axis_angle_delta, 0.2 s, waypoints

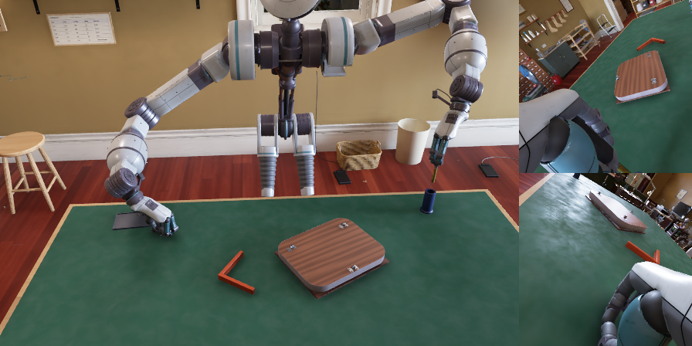R 558 -493 760, -1 4 -100, 42 91 3, 0, tips 24 50 132, 28 66 135, 9 56 79. L 462 506 997, 3 -2 -100, -83 56 -4, 23, tips 21 -38 153, 33 -81 154, 9 -81 154. Base. Camera 1793 -144 1795, -85 0 -53, 2 100 -3

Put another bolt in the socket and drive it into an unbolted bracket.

right position: 0.5 -0.3 0.0; rotation: -0.31 -0.24 -0.92 0.7; thumb: 0.1 0.4 -0.2; index: 0.1 -0.4 -0.2; middle: 0.0 0.0 0.0
left position: 0.0 0.0 0.1; gripper: 0.9; thumb: 0.3 -2.6 -0.9; index: -0.1 1.4 -0.4; middle: -0.1 1.3 -0.5
base: 0.0 0.0 0.0
